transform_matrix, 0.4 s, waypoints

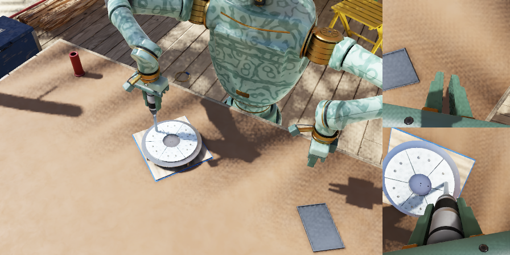R 520 -186 178, 0 1 -100, 1 -100 -1, 33. L 432 350 122, 0 1 -100, -99 -15 0, 10. Base. Camera 1157 340 976, -57 -34 -75, -51 86 0
right matrix: 1.000 0.008 0.002 0.520 0.008 -1.000 0.009 -0.186 0.002 -0.009 -1.000 0.178; gripper: 0.033
left matrix: 0.148 -0.989 -0.001 0.432 -0.989 -0.148 0.006 0.350 -0.006 0.000 -1.000 0.122; gripper: 0.010
base: 0.000 0.000 0.000

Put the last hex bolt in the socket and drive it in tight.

right matrix: 1.000 0.008 0.002 0.520 0.008 -1.000 0.008 -0.187 0.002 -0.008 -1.000 0.171; gripper: 0.023
left matrix: 0.148 -0.989 -0.001 0.432 -0.989 -0.148 0.005 0.350 -0.006 0.000 -1.000 0.122
